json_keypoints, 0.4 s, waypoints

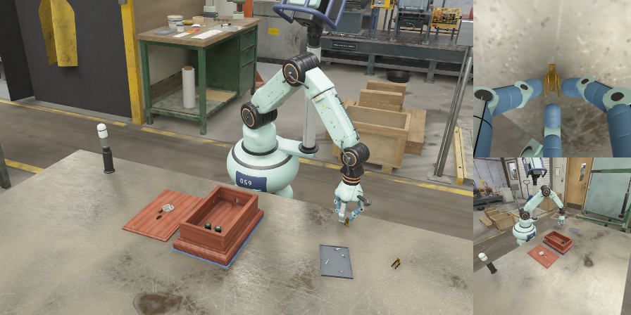R 234 443 28, -1 0 -100, 36 -93 0, 24, tips 0 -20 146, 17 10 146, -17 10 147. Base. Camera 1561 565 907, -82 -34 -45, -39 92 2
{"arm": {"points": [235.2, 443.3, 147.7, 226.4, 463.1, 27.7, 242.3, 422.5, 27.7], "thumb": [0.0, -19.8, 146.3], "index": [17.1, 9.9, 146.5], "middle": [-17.0, 10.2, 146.8]}, "base": [0.0, 0.0, 0.000]}

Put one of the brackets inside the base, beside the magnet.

{"arm": {"points": [234.2, 443.3, 147.8, 230.7, 452.1, 27.7, 237.8, 433.4, 27.8], "thumb": [0.0, -11.0, 143.2], "index": [5.2, 3.1, 141.2], "middle": [-5.0, 2.5, 141.6]}, "base": [0.1, 0.2, 0.000]}
